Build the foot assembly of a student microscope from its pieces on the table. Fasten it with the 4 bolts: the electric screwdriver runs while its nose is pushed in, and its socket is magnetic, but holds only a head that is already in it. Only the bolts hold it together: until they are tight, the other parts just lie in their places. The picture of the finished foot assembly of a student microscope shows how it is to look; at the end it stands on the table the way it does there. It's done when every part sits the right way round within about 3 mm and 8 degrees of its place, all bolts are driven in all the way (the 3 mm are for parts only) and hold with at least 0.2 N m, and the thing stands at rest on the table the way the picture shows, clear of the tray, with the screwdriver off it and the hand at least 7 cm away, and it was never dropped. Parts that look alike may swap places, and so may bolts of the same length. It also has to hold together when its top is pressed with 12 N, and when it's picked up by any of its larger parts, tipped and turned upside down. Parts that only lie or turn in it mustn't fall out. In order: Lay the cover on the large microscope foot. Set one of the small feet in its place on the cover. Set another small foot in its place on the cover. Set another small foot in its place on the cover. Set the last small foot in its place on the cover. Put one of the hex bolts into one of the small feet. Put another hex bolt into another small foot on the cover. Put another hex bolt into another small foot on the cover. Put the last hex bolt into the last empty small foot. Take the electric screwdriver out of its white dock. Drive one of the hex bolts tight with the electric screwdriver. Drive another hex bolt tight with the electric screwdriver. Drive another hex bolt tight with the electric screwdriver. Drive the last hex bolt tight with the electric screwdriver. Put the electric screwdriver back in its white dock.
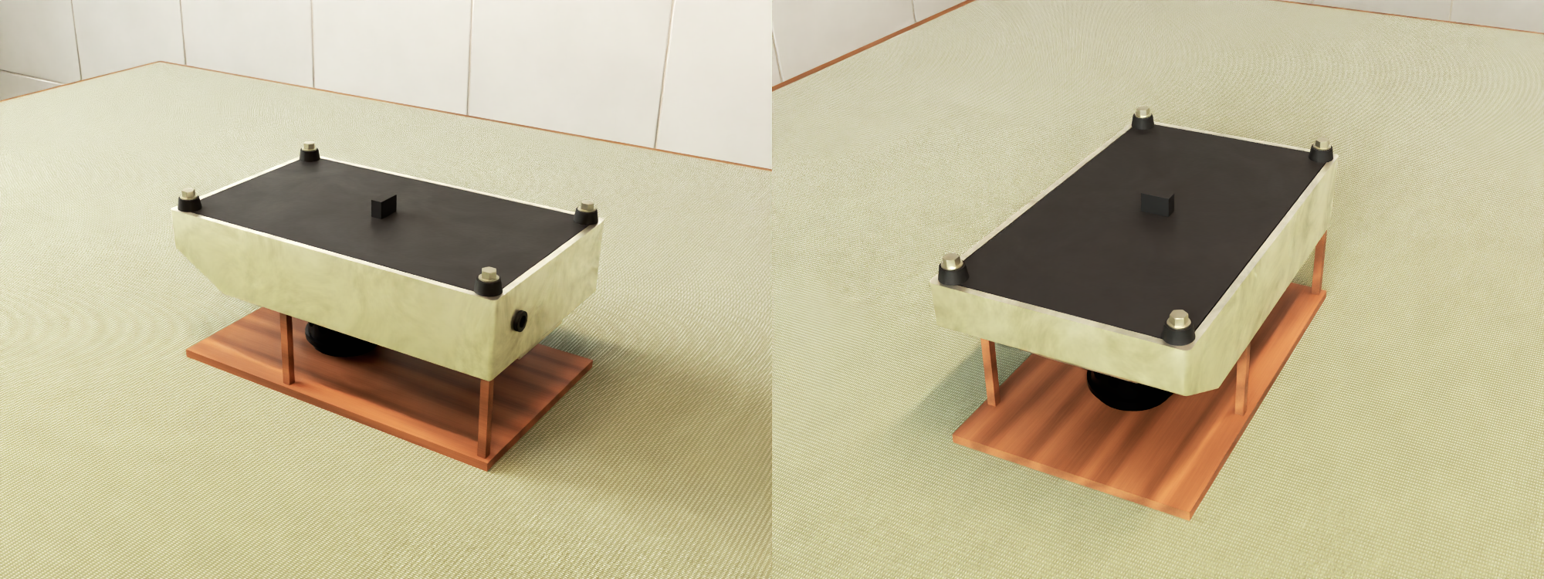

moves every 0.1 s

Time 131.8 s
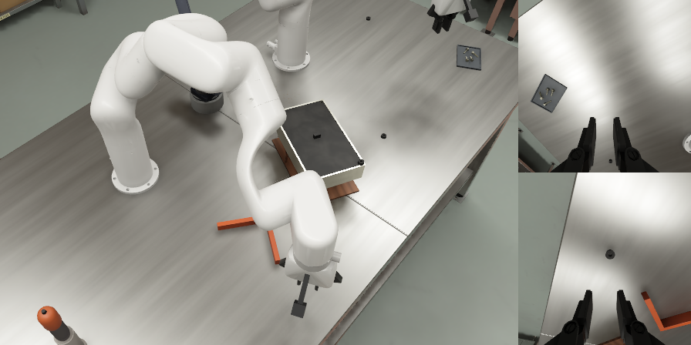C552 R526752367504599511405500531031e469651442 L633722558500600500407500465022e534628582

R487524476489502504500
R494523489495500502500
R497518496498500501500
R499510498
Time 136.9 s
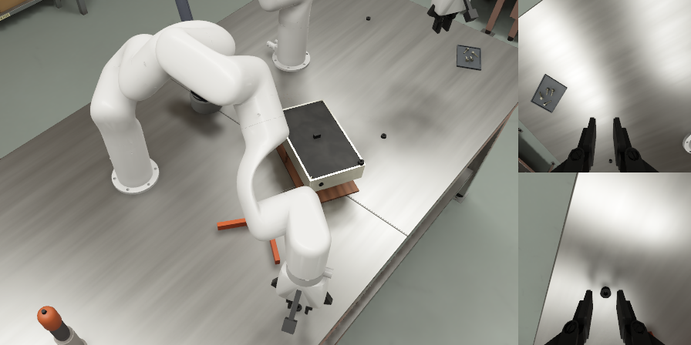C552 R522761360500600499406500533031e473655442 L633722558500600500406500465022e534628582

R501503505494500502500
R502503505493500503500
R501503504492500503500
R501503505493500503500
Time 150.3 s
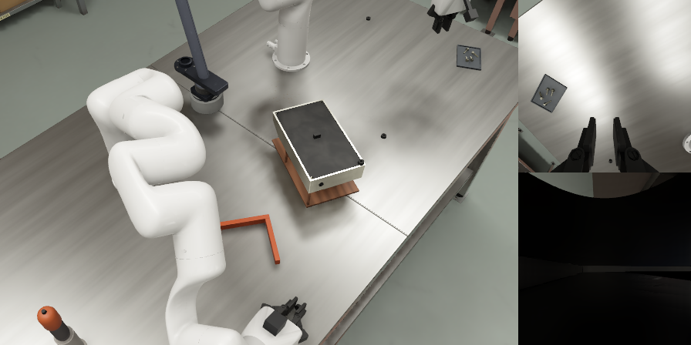C552 R521763358555539574420500560015e457681395 L633722558500600500406500465022e534628582

R500504500
R500500500
hold
hold
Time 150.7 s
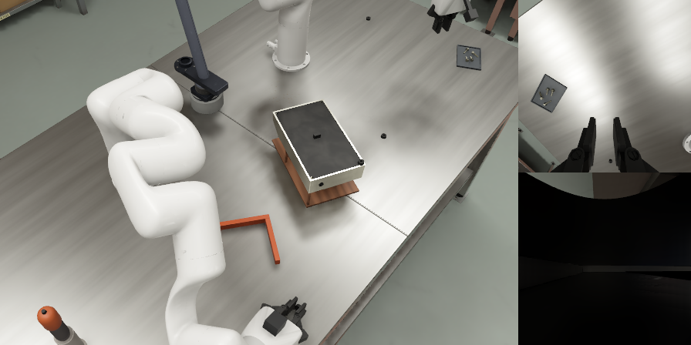C552 R521763358555539574420500560015e457681395 L633722558500600500406500465022e534628582

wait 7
R500500500500500500514
R500500500500500500513
hold
hold
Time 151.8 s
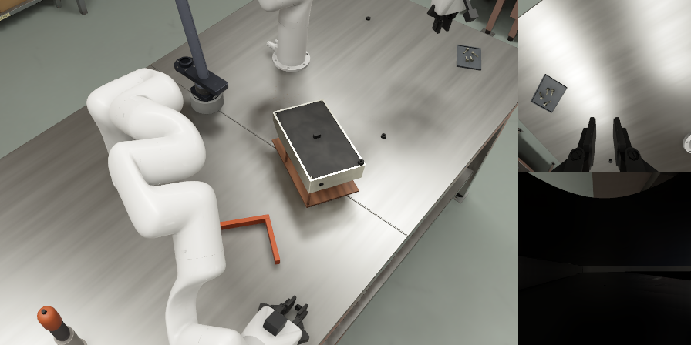C552 R521763358555539574420500560028e457681395 L633722558500600500406500465022e534628582

hold
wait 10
R500499500499500501504
R500497501498500502500
R501495501493500505500
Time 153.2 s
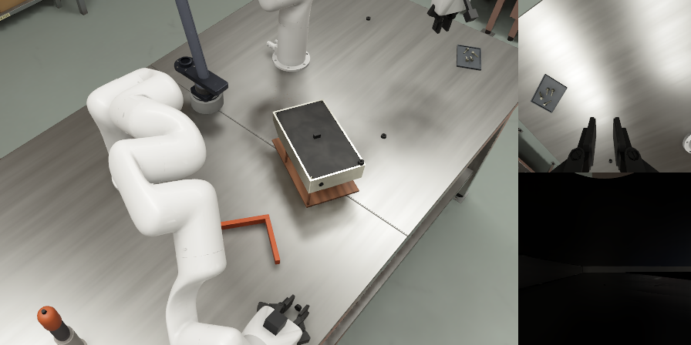C552 R521762358555541573420500560033e457679396 L633722558500600500406500465022e534628582

R501496502487500510500
R503495503481499513500
R502496504478499516500
R501496504477500518500
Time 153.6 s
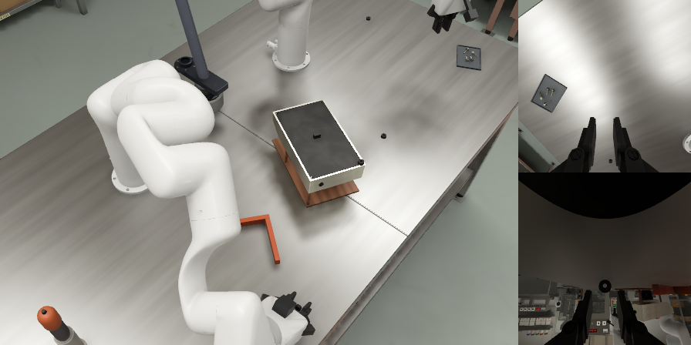C552 R521761359545565561420500560032e462666407 L633722558500600500406500465022e534628582

R503496504476500518500e515469548
R503498504476500518500
R502500504476500518500
R504499504475500518500
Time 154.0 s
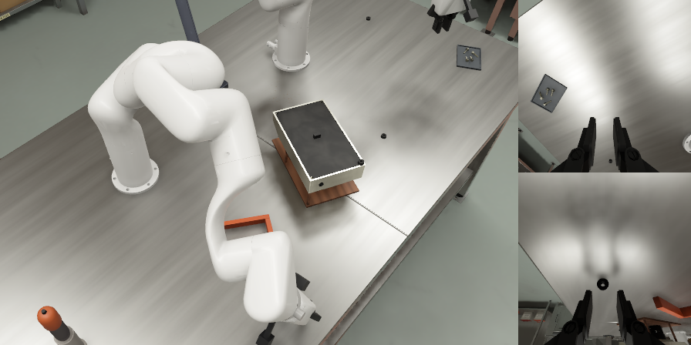C552 R522760361526590534420500560032e467655426 L633722558500600500406500465022e534628582

R503501504476500518500
R503502503477500518500e515502543
R503502503477500517500
R502503503481500515500
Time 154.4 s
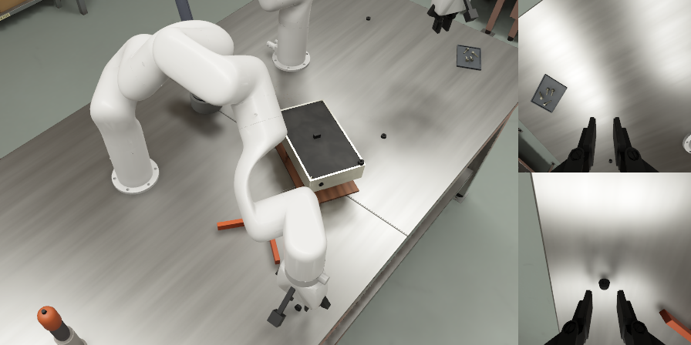C552 R524760362502600503420500560032e473655443 L633722558500600500406500465022e534628582

R500503500486500511500
R500502499491500506500
hold
R500501499499500501500
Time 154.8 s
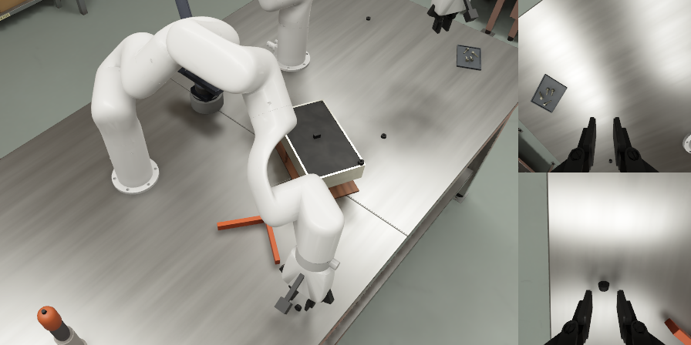C552 R524761362492599489420501560032e475657450 L633722558500600500407500465022e534628582

hold
hold
hold
R500499500
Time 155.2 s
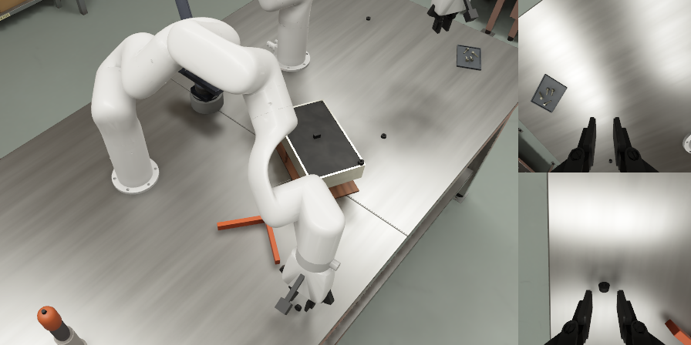C552 R524762362492599489420500560032e476657450 L633722558500600500407500465022e534628582

hold
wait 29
R501502500
R501504500
R501505500
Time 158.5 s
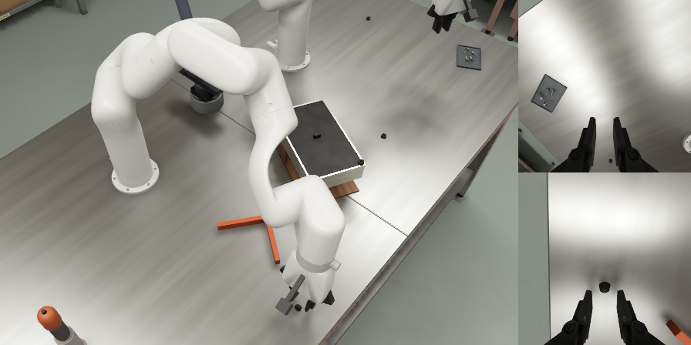C552 R524762362492599489420500560032e476658450 L633722558500600500406500465022e534628582

R501504500
R500504500
R500505500
R499505499
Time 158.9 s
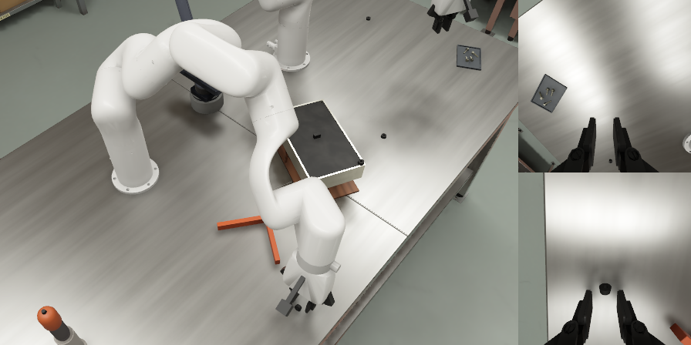C552 R524764362492599489420500560032e476659449 L633722558500600500406500465022e534628582

R500505500
R500505500
R500505500
R500500500
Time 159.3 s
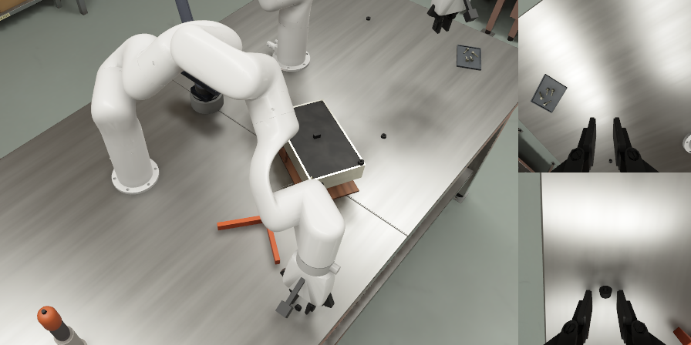C552 R524765362492599489420500560033e477659449 L633722558500600500406500465022e534628582

hold
hold
hold
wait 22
R500500500500500500476
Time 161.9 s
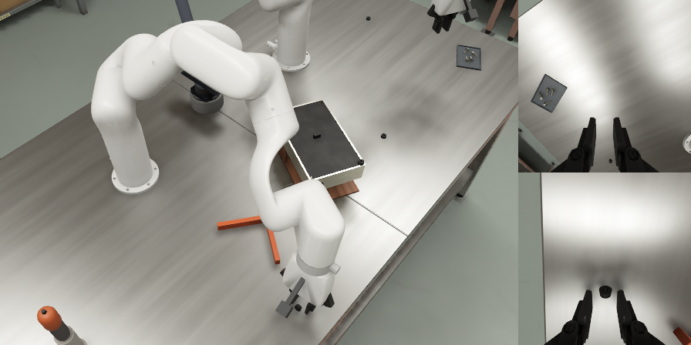C552 R524765362492599489420500560032e477659449 L633722558500600500406500465022e534628582

hold
hold
hold
hold
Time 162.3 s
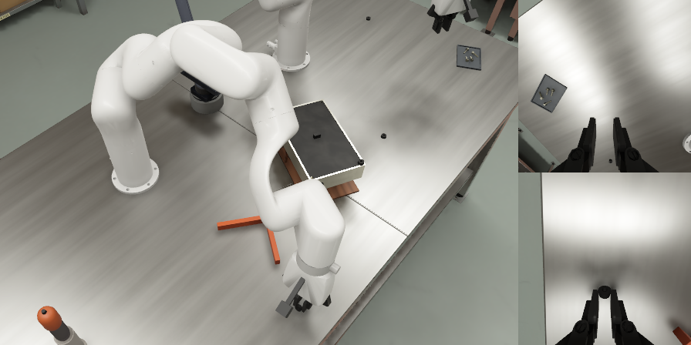C552 R524765362492599489420500560015e477659449 L633722558500600500406500465022e534628582

hold
hold
hold
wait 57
R499498500
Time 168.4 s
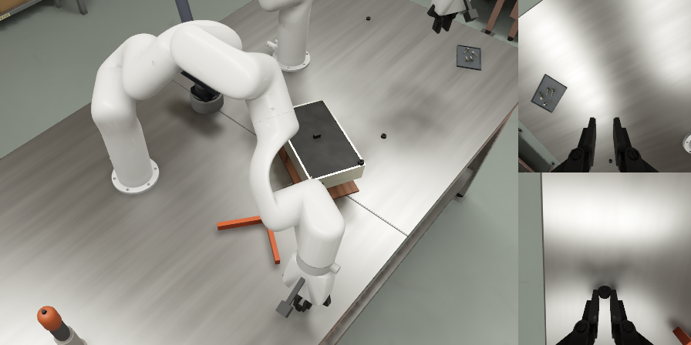C552 R524765362492599489420500560014e477659449 L633722558500600500406500465022e534628582

R499495501
R500486502501500499500
R502476506502499498500
R503471513506498495500
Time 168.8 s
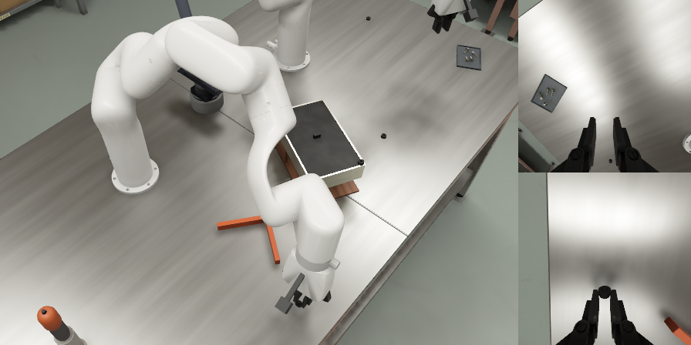C552 R524760363493599490420501560014e474655449 L633722558500600500406500465022e534628582

R504473524513496492500
R504478531518495489500e477477490
R504481534522494486500
R504485534524493486500
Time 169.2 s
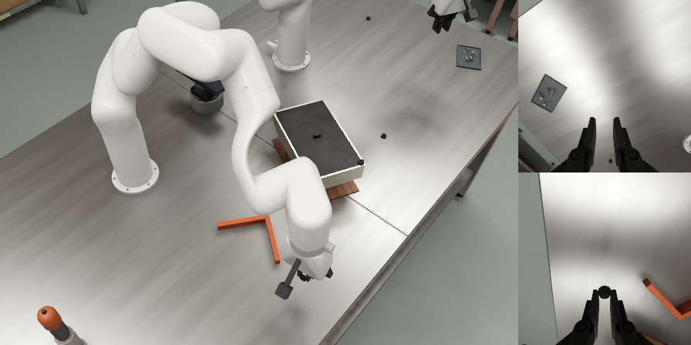C552 R526750375508599513416500554014e464646446 L633722558500600500407500465022e534628582

R503484532525493486500
R504484533526492486500
R505485533526493486500
R505484532526493487500
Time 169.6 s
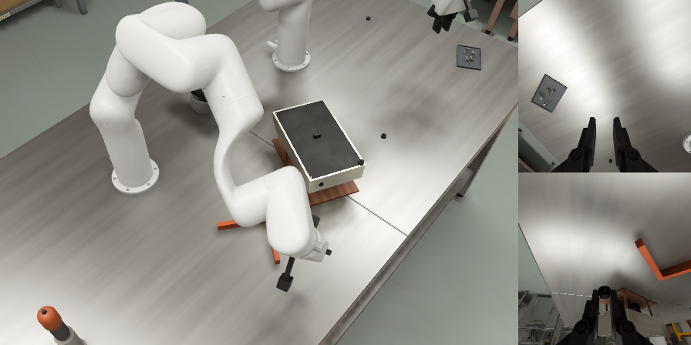C552 R527744389523585547410500544014e459643438 L633722558500600500406500465022e534628582

R504484533526493488500e504509482
R503484532527493489500
R504485532527493490500
R504485532527493490500
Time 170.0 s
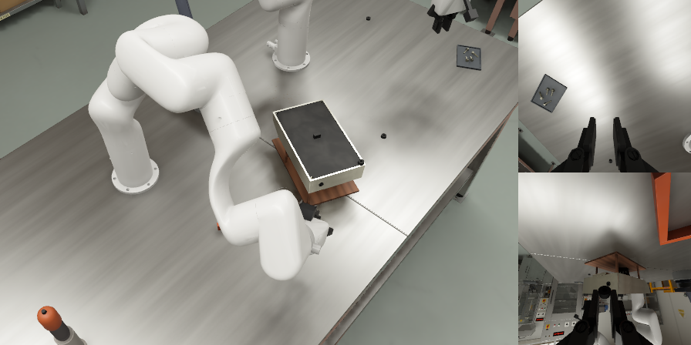C552 R529737402529558576406500535014e460647431 L633722558500600500406500465022e534628582

R504485533528492491500
R503485533528492492500
R502486533528493492500
R502488534526494493500
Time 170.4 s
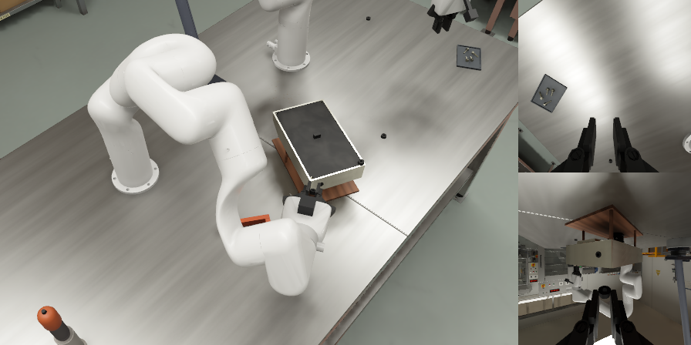C552 R530730417524522595403500525014e464654423 L633722558500600500406500465022e534628582

R503491534522495495500e512518493
R504500530516496497500
R502512522510497498500
R500516510
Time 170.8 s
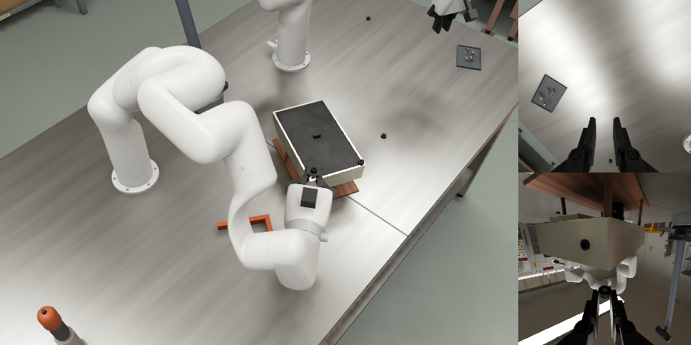C552 R531730428519498598402500519014e468660421 L633722558500600500406500465022e534628582

R500512504
R501505501
R500503500
hold
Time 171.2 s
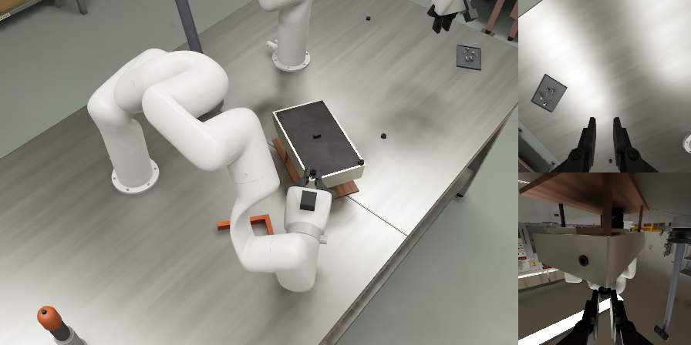C552 R532733429519497598402501519014e469662420 L633722558500600500407500465022e534628582

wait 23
R500502499
R500504499
R500506499
R501505500
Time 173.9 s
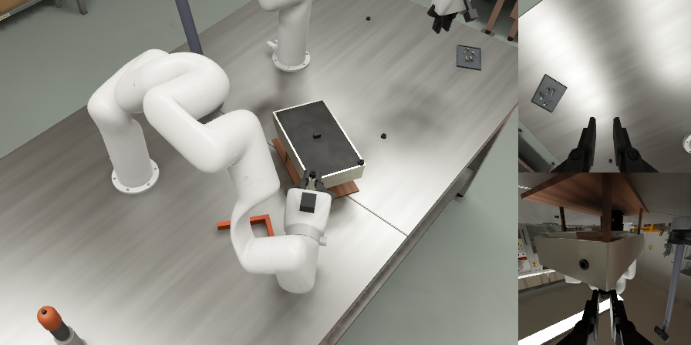C552 R532735429519497598402500519014e470663420 L633722558500600500406500465022e534628582

R501505499
R500505499
R500505499
R500504500
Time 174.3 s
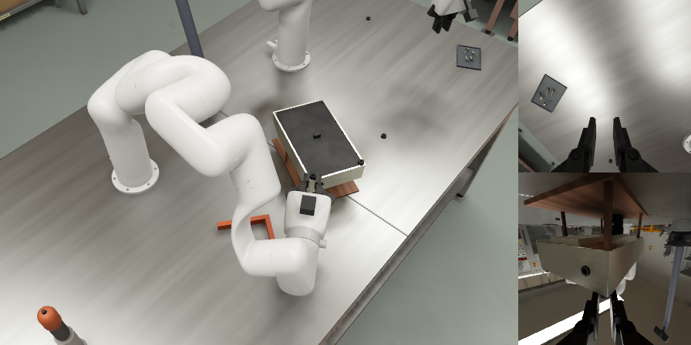C552 R532737429518497598402501518014e471665419 L633722558500600500406500465022e534628582

R500500500500500500500
hold
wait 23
R500500500500500500514
R500500500500500500512
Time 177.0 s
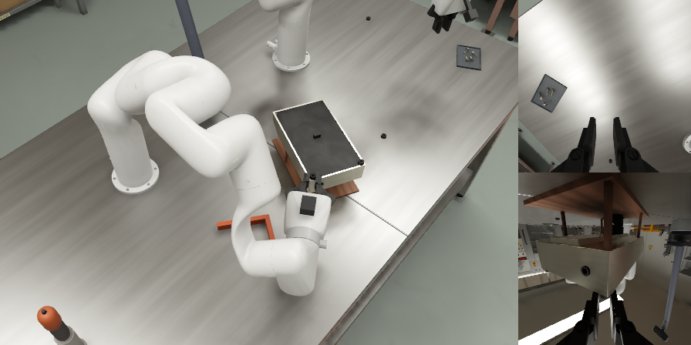C552 R532737429518497598402501518014e471665419 L633722558500600500406500465022e534628582

hold
hold
hold
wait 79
R500499500
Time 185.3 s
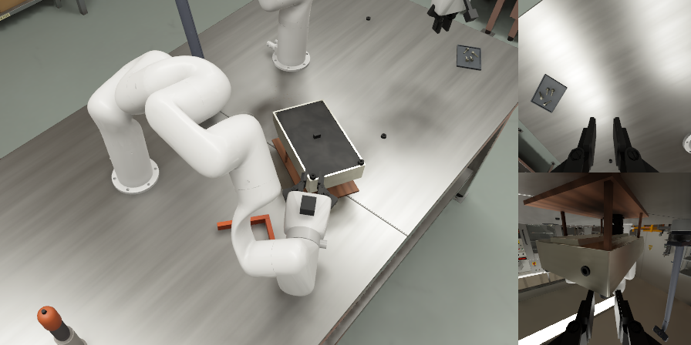C552 R532737429518497598402501518026e471665419 L633722558500600500406500465022e534628582

R500496498
R497489494500500500504
R491480487499501500500
R482477481497501501500
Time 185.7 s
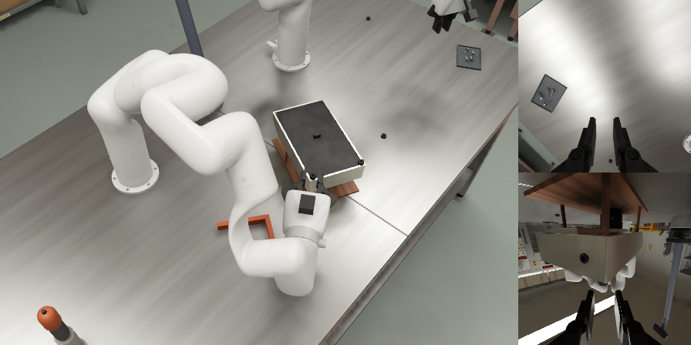C552 R530732426519497598402501519029e468662419 L633722558500600500406500465022e534628582

R471479475495502501500
R462482472493503502506
R458484469490505503500e477474506
R457485470487506503505
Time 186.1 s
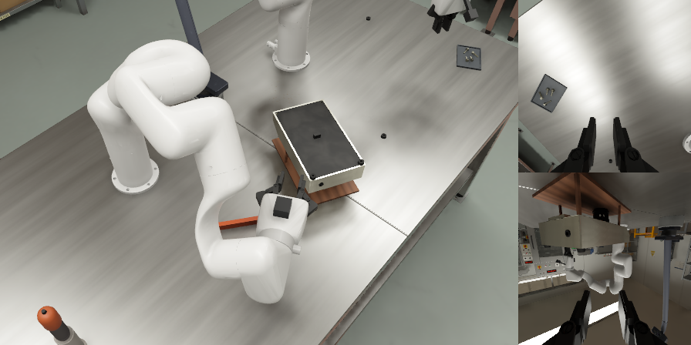C552 R516724415524508597403500524036e460652420 L633722558500600500407500465022e534628582

R457488470484506504500
R458490471483507505504
R461490471483507506500
R460491470482507507505
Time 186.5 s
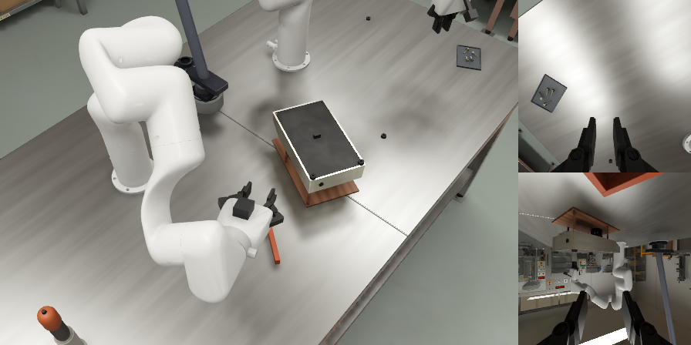C552 R498719403533531589406500534046e447640425 L633722558500600500406500465022e534628582

R461491470483507507500
R461491470483507507504
R459491469483507508500
R458490469483507508500
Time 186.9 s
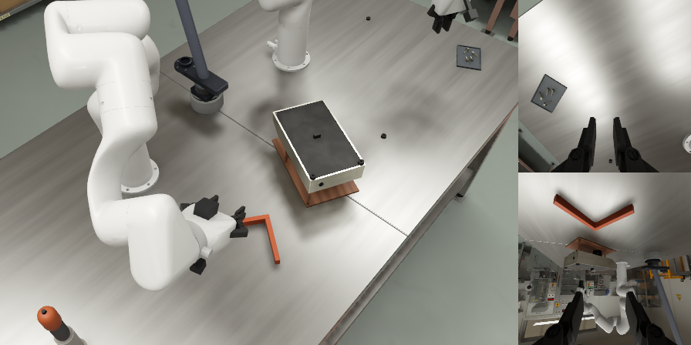C552 R481716390537555575410501544055e433632432 L633722558500600500406500465022e534628582

R459491471484508509500
R459489470483508510500
R461491470484507510500
R460492469484507510500
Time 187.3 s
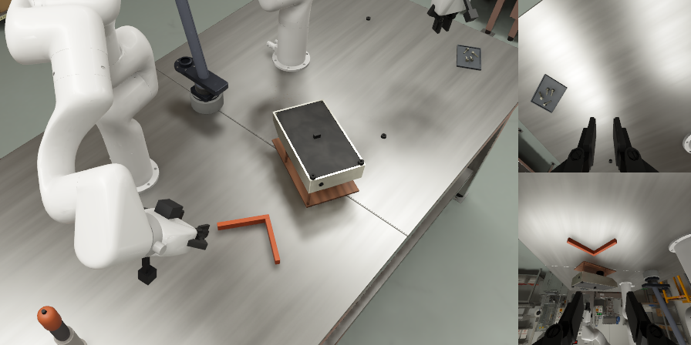C552 R464712377536575555416501554055e420629440 L633722558500600500407500465022e534628582

R459491469485507511500
R459490469485508511500
R458491468486508512500
R457493467486508512500
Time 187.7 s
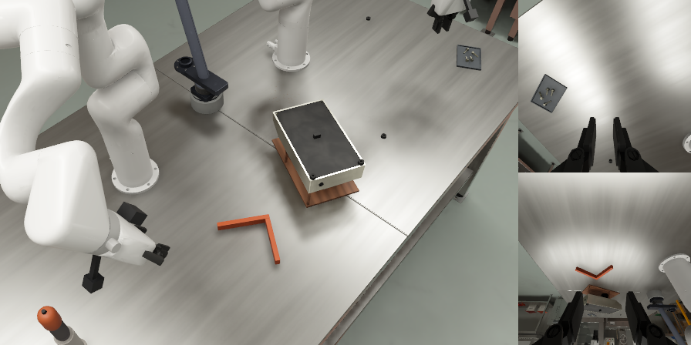C552 R446708364529589535423500564055e411628445 L633722558500600500406500465022e534628582

R459494468486507513500e487500507
R459493469486507513500
R460493470487507513500
R458493468488507513500
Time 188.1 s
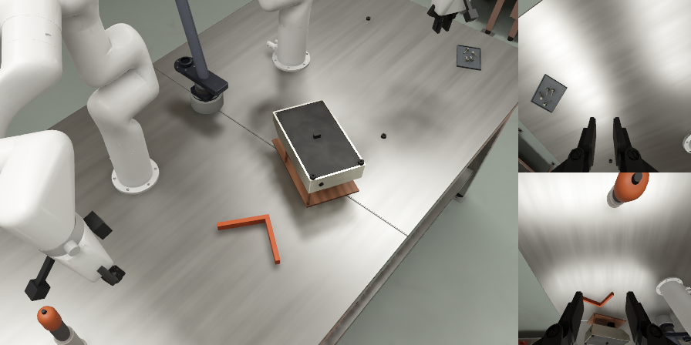C552 R428706351515598514431500572055e407628447 L633722558500600500406500465022e534628582

R457495468490506511500
R458497469492505509500
R458499471494504507500
R467504476
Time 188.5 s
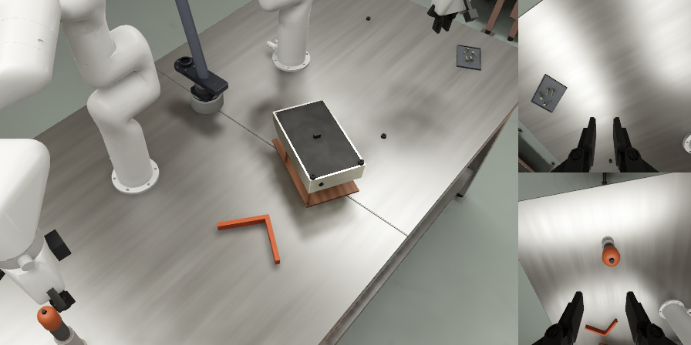C552 R410704338502600502436500577055e412628443 L633722558500600500406500465022e534628582

R479513486498501502500
R489518493
R497514498
R500508500
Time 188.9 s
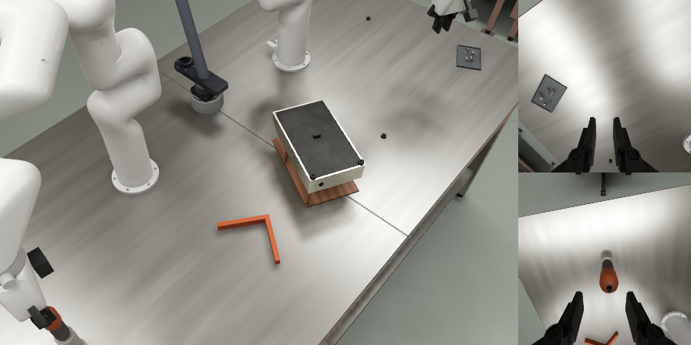C552 R404710334501600500437500578055e416629439 L633722558500600500406500465022e534628582

hold
R501501500
hold
hold
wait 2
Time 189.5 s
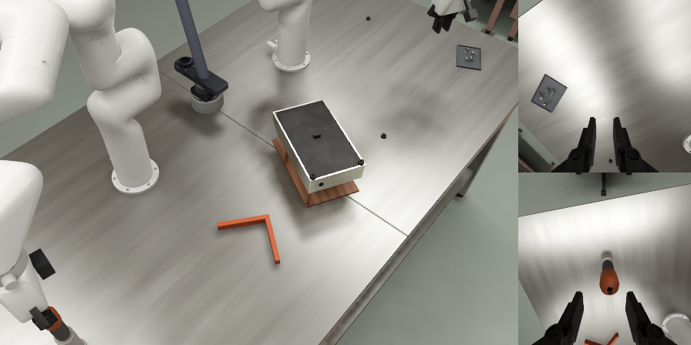C552 R404710334501600500437501578055e416629439 L633722558500600500406500465022e534628582

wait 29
L500499500
L500496500
L498491497
L494487491500501500500
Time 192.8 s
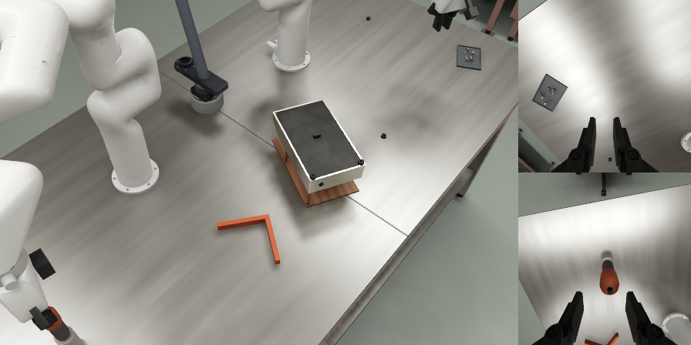C552 R404710334501600500437501578055e416629439 L632720557500600500407500464022e533628583

L488491481500504500506
L481501470500508500500
L476512463500512500500
L475517461500515500500
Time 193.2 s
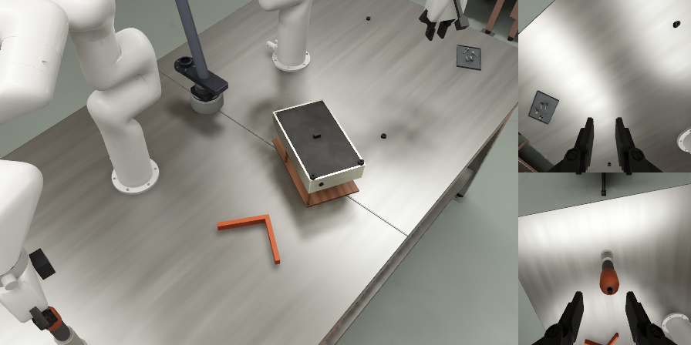C552 R404710334501600500437501578055e416629439 L624721545500600499403500477028e530628586

L474520461500518500500
L474521461500520500500
L476521464500519500503
L476522463500519500500
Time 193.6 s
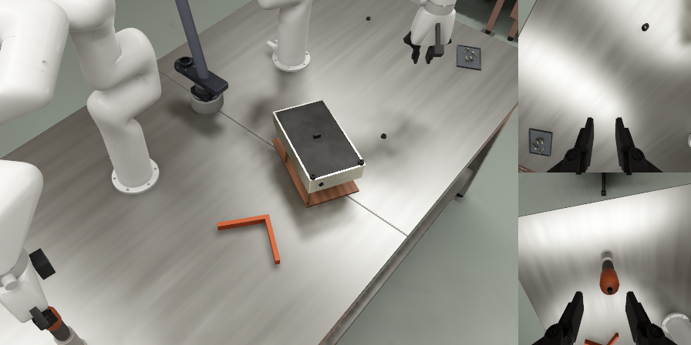C552 R404710334501600500437500578055e416629439 L613730529500600500400500505029e531628584

L476523463500519500500
L475522461500520500500
L476522462500519500500
L477521463499519500500
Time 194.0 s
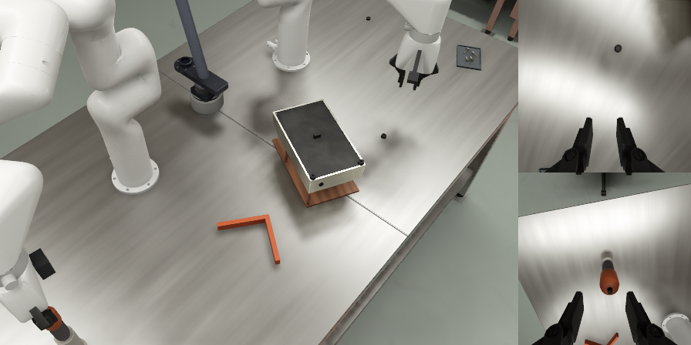C552 R404710334500600500437500578055e416629439 L603739512500600501406500533031e533628576

L477523465499519500500
L477525464499519500500
L477527466500518500500
L479527467500515500500
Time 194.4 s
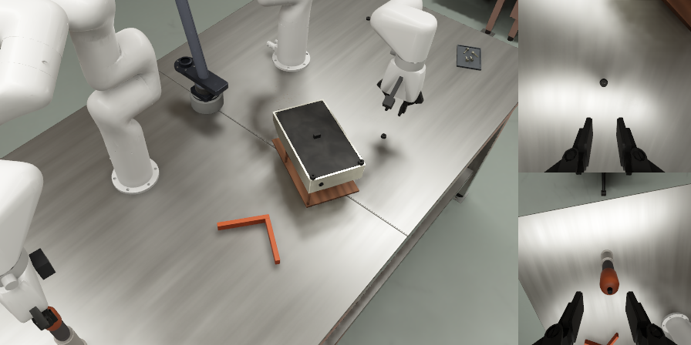C552 R404710334500600500437500578055e416629439 L594750498500600500418499557031e535629564

L482527472499511500500
L489526482499505500500
L493523490499502500500
L498515496
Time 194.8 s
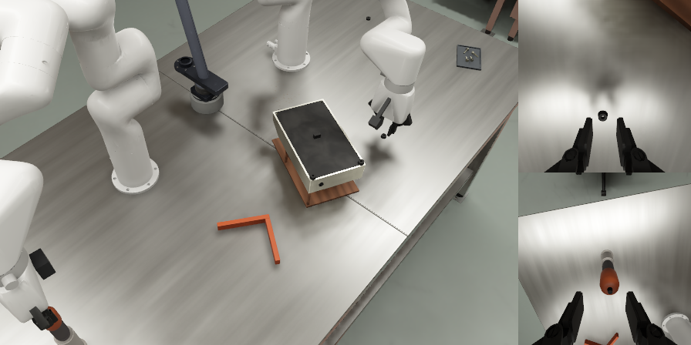C552 R404710334501600500437501578055e416629439 L589760491499600500422500563031e536632552

L501508499
hold
hold
hold
hold
L500500500
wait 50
L500501500
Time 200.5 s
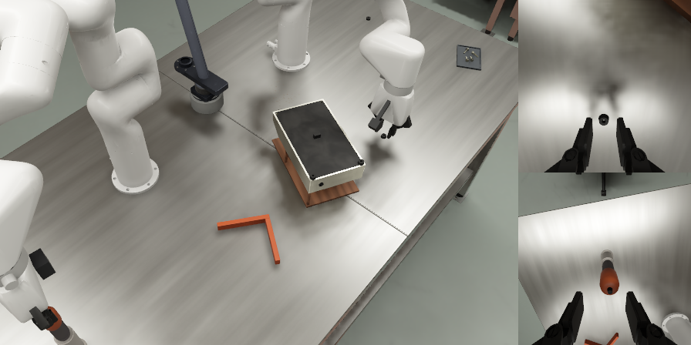C552 R404710334501600500437501578055e416629439 L589762491500600499422500563031e536633550

L500503499
L500505499
L501506499
L501505500
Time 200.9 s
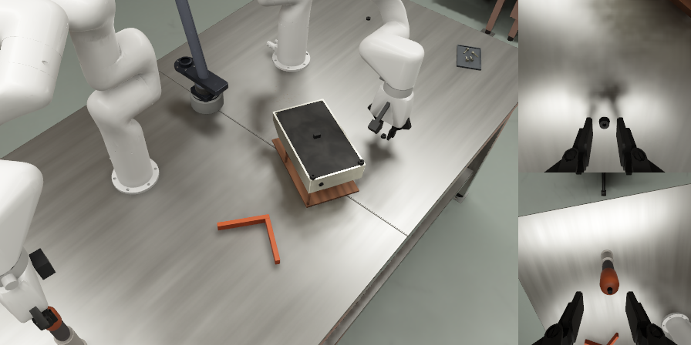C552 R404710334501600500437501578055e416629439 L589763490499600499422500563031e537634549

L500505501e498502494
L500504500
L500505501
L501505500
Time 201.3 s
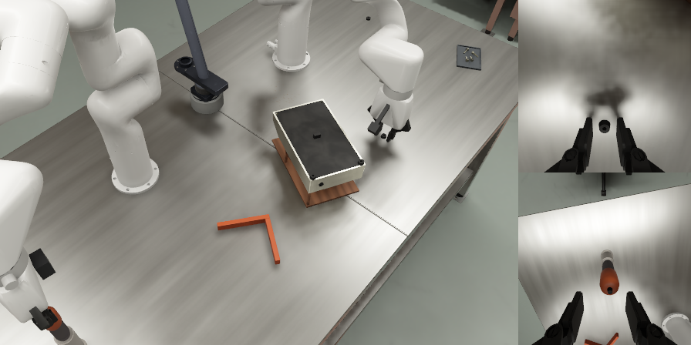C552 R404710334501600500437501578055e416629439 L589765490499600499422500563031e536635547

L500505500
L500504500
L500500500
hold
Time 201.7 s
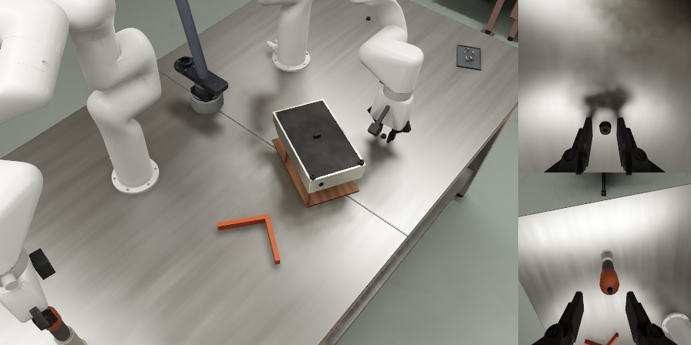C552 R404710334501600500437501578055e416629439 L590766490500600500422500563031e537635546

hold
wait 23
L500500500500500500490
L500500500500501500490
L500500500500501500490
